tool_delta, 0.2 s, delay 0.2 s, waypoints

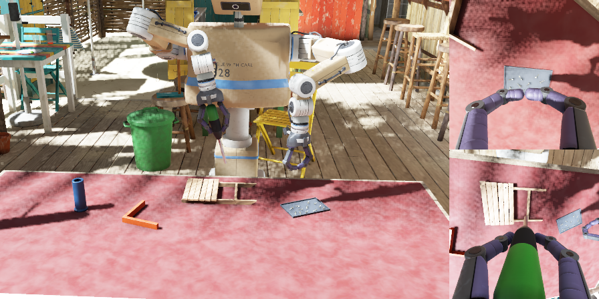R -26 560 1588, 20 98 -1, 98 -20 -5, 28, tips 0 -22 146, 0 22 147. L 257 697 1541, 0 100 1, 87 -1 50, 1, tips 0 9 127, 0 -8 127. Base. Camera 828, 0 37 93, 100 0 0

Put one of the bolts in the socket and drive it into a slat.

R500500499500500501485t500527488i500459476 L474467568501499621505t500502503i500497504 B500501500
